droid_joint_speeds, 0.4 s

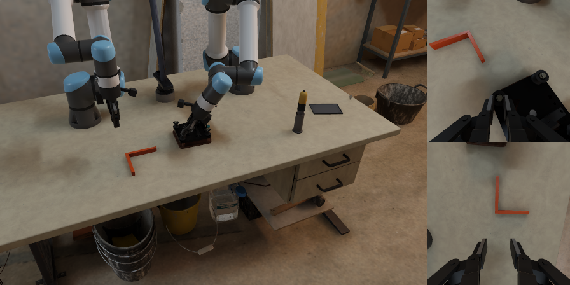R joints -6 -15 125 110 90 -96, 431 -327 961, 0 0 -100, 100 0 0, 40. L joints 25 23 109 128 57 -96, 446 -47 849, -28 -47 -84, -87 50 1, 17. Camera 1672 -469 1715, -74 33 -59, 40 91 1

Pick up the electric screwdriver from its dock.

[0.00, 0.00, 0.00, 0.00, 0.00, 0.00, 0.53, -0.06, -0.21, -0.06, -0.30, 0.07, -0.09, 0.76]
